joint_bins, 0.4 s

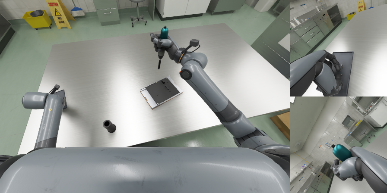R joints 14 38 -25 124 55 -22 80, 565 -18 319, 5 100 2, 100 -5 2, 0, tips 38 59 105, 24 38 69, 6 37 69, -13 33 63. L joints -17 25 12 110 3 -70 65, 425 528 10, 16 -12 -98, -42 -91 4, 1, tips 18 -34 107, 25 -58 109, 6 -44 75, -13 -40 67. Torso joints 633. Base. Head 0 60. Camera 117 0 611, 50 0 -87, 0 -100 0

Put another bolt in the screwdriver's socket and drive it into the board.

128 128 128 128 128 128 128 0 128 128 128 128 128 128 128 128 128 128 128 128 128 127 127 125 127 131 128 2 128 128 128 128 128 128 128 128 128 128 128 128 128 128 128 128 128 128
